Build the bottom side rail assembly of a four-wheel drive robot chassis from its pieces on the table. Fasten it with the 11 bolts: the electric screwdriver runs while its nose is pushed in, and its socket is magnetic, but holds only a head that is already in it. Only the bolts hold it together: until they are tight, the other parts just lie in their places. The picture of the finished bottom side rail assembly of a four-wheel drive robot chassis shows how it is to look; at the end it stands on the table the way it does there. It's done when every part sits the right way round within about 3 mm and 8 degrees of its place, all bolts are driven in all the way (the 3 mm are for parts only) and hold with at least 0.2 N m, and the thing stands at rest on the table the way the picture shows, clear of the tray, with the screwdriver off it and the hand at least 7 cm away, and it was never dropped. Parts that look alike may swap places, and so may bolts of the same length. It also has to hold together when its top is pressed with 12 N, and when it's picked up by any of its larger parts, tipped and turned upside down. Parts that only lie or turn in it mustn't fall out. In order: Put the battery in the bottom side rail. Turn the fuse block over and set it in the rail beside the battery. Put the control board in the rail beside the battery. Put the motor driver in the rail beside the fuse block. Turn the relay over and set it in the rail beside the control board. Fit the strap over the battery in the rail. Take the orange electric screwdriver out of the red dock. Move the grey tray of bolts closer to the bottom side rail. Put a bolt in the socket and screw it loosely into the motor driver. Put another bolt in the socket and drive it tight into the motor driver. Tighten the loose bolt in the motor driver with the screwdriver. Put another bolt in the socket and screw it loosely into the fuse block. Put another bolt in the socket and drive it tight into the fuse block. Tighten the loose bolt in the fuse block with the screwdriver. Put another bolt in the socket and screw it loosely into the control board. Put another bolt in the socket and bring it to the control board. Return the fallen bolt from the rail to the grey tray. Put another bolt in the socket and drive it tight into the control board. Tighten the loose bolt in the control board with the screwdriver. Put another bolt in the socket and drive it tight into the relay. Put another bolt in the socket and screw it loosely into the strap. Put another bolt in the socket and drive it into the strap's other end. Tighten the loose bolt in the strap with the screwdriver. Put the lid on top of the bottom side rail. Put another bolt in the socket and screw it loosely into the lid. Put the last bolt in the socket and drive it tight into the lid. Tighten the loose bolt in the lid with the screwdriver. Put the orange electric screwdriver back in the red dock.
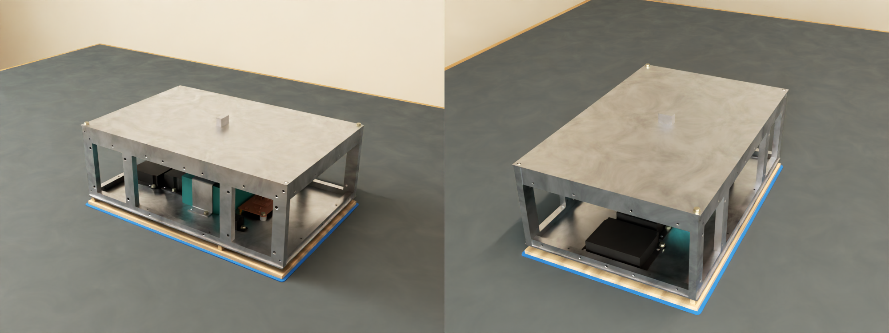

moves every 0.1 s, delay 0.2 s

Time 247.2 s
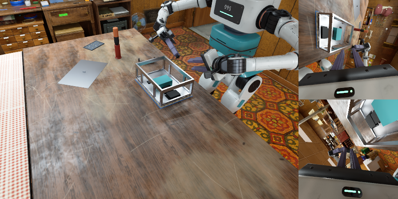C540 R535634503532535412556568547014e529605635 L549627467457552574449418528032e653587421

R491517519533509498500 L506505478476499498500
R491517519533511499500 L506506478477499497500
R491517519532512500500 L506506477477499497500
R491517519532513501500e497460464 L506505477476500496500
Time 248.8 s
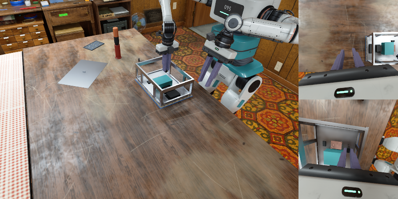C540 R524672526499600500588501548014e524571594 L557631436473595487441494581032e648573423

R500509500
hold
hold
hold
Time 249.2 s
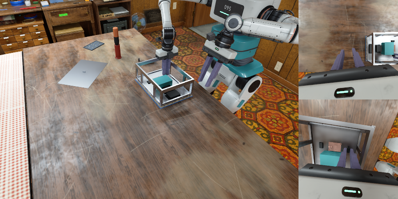C540 R524679526499600499588501548014e523576592 L557631436473595487441494581032e648573423

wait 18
R500502499
R500506499500499500500
R499507500
R499505500
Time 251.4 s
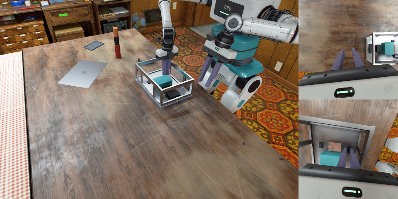C540 R524679526499600499588501548014e523576592 L557631436473595487441494581032e648573423

R500503500
R500503500
hold
R500501499
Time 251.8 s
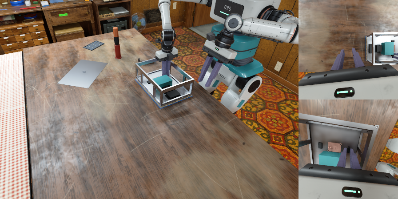C540 R524681526499600499587501549014e523578591 L557631436473595487441494581032e648573423

R501501499
hold
R501501500
hold
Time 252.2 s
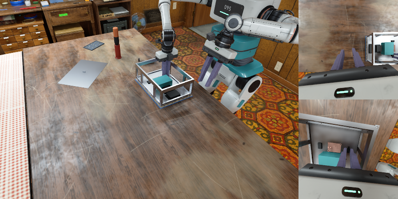C540 R524681526499600500587501549014e523578591 L557631436473595487441494581032e648573423

hold
R500501500
R500502500
R500503500
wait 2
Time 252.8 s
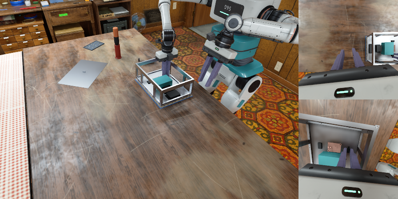C540 R524681526499600499587501549014e523578591 L557631436473595487441494581032e648573423

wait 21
R501502500
R500500501
R500499501
R500500500
hold
R501501499
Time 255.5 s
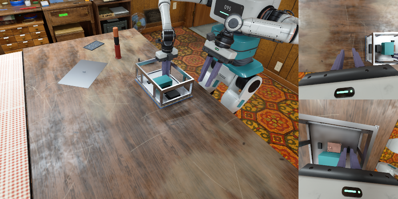C540 R524681526499600499587501549014e523578592 L557631436473595487441494581032e648573423

hold
hold
R501501500
R500501500
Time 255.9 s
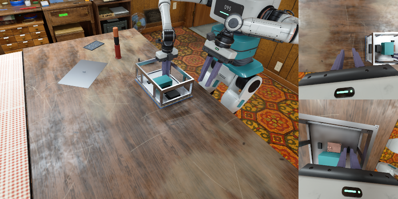C540 R524681526499600499587501549014e523578591 L557631436473595487441494581032e648573423

hold
R499501500
R499502500
R499503500
R500504500
hold
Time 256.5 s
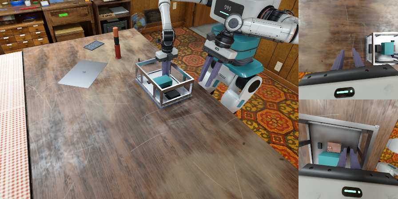C540 R524681526499600499587501549014e523578592 L557631436473595487441494581032e648573423

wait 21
R500504500500500500505
hold
R500504500500500500508
hold
R500504500500500500514
hold
R499500500500500500497
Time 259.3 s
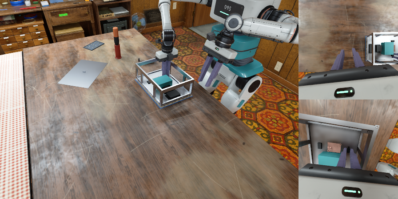C540 R524682526499600499587501549025e523578591 L557631436473595487441494581032e648573423

hold
hold
hold
hold
hold
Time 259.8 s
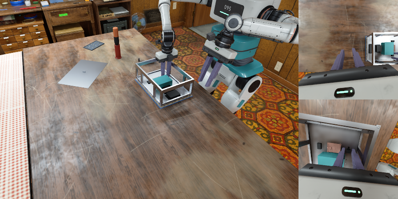C540 R524682526499600499587501549025e523578591 L557631436473595487441494581032e648573423

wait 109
R500499500
R500495500
R500488500
R500477500
R500467501
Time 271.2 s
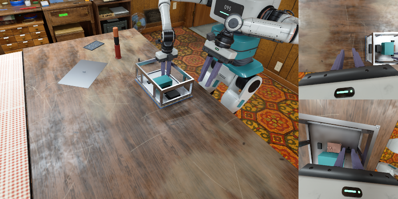C540 R524681526499600499587501549025e523577592 L557631436473595487441494581032e648573423

R500458501500499500500
R498454504500498500500
R494455510500493500500
R490459517501488500503
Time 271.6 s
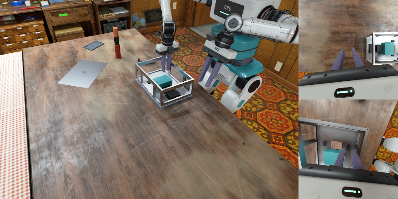C540 R523665527499600499587502549025e524568597 L557631436473595487441494581032e648573423

R486464525501482500500 L500500500
R482471531500478499496
R478483536500474499500e503497536
R477496538501472500491 Le499496501
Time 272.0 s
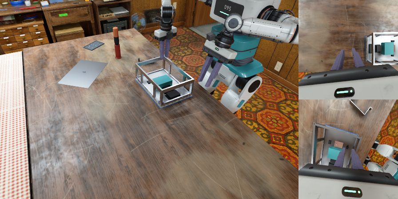C540 R520650533499600499577502563028e525563606 L557631436473595487441494581032e648573423

R476507539501471500500
R476516539500472500500
R477524537500474500500
R479528534501475500500
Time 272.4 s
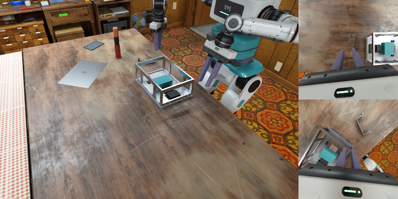C540 R508647552500600499541501591019e526566625 L557631436473595487441494581032e648572423

R481530531501477501500
R482531528500479501500
R485529524500483500500
R489524519500487500500
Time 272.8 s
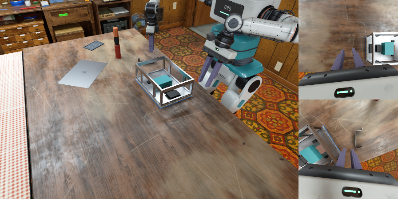C540 R500658565501600499510501600019e527572632 L557631436473595487441494581032e648572423

R492517512500491501500
R495510507500495501500
R498505503
hold
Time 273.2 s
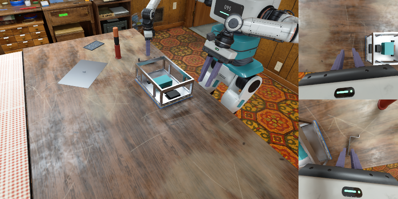C540 R495669573501600499489501599019e527577636 L557631436473595487441494581032e648572423

R500500500
hold
hold
hold
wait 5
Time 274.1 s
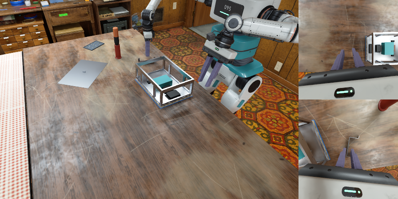C540 R495670574500600499488501599019e527578637 L557631436473595487441494581032e648572423

hold
R500502500
R500506500
R499513500
R498522499
R499527499
R500526500
